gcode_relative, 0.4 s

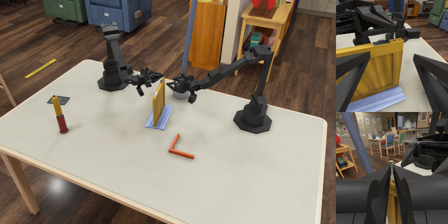R 169 -52 985, -69 72 -8, 73 69 0, 2. L 176 13 964, -14 -95 -28, -99 16 -6, 64. Camera 1441 582 1843, -71 -33 -62, -43 90 0

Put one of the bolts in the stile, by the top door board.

T1 G91 G1 X-0.2 Y0.1 Z-3.9 A-0.8 B-0.5 C0.0 S0.0
T2 G91 G1 X0.0 Y0.0 Z0.0 A0.0 B0.0 C0.0 S64.1
